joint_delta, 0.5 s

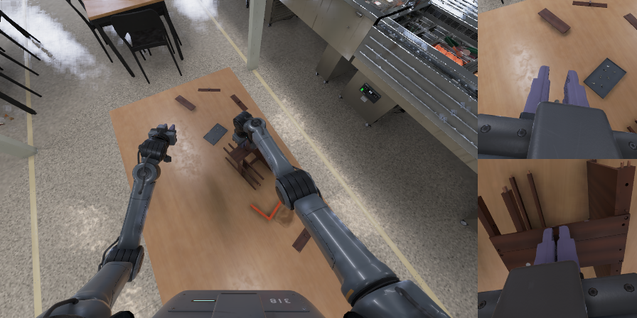R joints 49 -13 -18 27 -24 -77 3, 616 -18 169, 0 0 -100, 67 -75 0, 7. L joints 6 20 -6 105 -3 -55 14, 621 316 323, 82 11 -57, 1 -99 -17, 22. Torso joints 595. Base. Head 0 68. Camera 217 0 943, 38 0 -93, 0 -100 0

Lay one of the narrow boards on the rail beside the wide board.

R499501499498500505497515 L501500499500501500500500 B500500500
